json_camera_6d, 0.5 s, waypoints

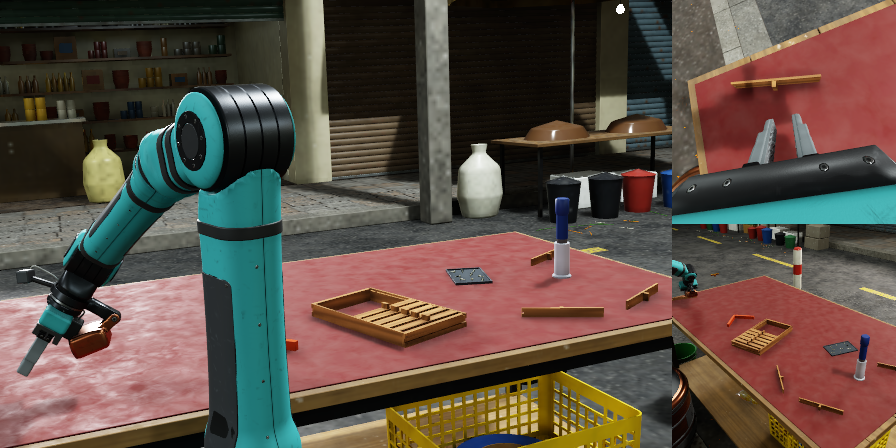R -543 247 1335, -54 84 3, -21 -17 96, 24. Base. Camera 532, -5 -98 -19
{"arm": {"position": [-0.543, 0.247, 1.335], "rotation": [-0.817, -0.509, -0.270, -0.214, -0.167, 0.962], "gripper": 0.024}, "base": [0.000, 0.000, 0.000]}

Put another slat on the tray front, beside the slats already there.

{"arm": {"position": [-0.602, 0.290, 1.314], "rotation": [-0.800, -0.581, -0.150, -0.050, -0.185, 0.981], "gripper": 0.024}, "base": [0.000, 0.000, 0.000]}
